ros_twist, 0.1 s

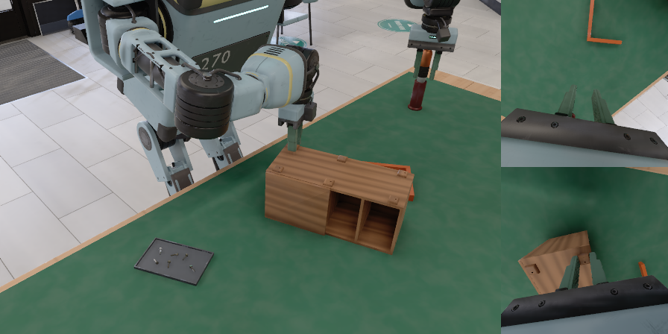R 330 4 152, 0 0 -100, -36 93 0, 20. L 441 385 251, 0 0 -100, -89 -46 0, 29. Base. Camera 945 -726 752, -59 56 -58, 69 72 -1

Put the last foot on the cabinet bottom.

right_twist: {linear: {x: 0.001, y: 0.002, z: -0.013}, angular: {x: 0.00, y: 0.00, z: 0.00}}
right_gripper: {position: 0.010}
left_twist: {linear: {x: 0.000, y: 0.000, z: 0.000}, angular: {x: 0.00, y: 0.00, z: 0.00}}
left_gripper: {position: 0.029}
cmd_vel: {linear: {x: 0.000, y: 0.000}, angular: {z: 0.00}}
